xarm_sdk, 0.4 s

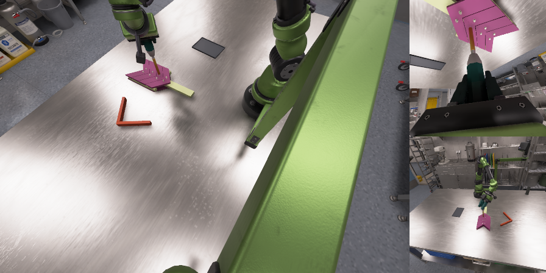R 464 104 940, 47 -47 -75, 71 71 0, 35. Camera 11 450 1282, 21 -34 -92, -85 -52 0
arm.set_servo_cartesian([464.4, 104.1, 939.8, -179.8, 41.6, 135.3])
arm.set_gripper_position(312)

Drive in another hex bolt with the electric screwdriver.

arm.set_servo_cartesian([463.9, 104.2, 931.3, -179.8, 41.4, 135.2])
arm.set_gripper_position(13)
